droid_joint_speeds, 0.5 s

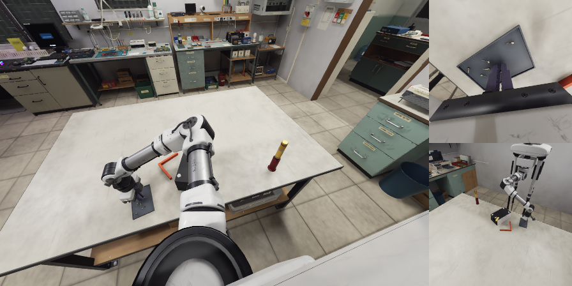R joints 17 92 -116 104 -94 69 8, 635 232 25, -1 -8 -100, 99 -17 0, 6. Torso joints 689. Base. Head -17 47. Camera 246 -24 720, 66 -20 -73, -29 -96 0

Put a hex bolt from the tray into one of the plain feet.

[0.73, 0.04, 0.25, 0.47, 0.05, -0.42, -0.43, 1.00, 0.000, 0.000, 0.000, 0.000, 0.00, 0.00]
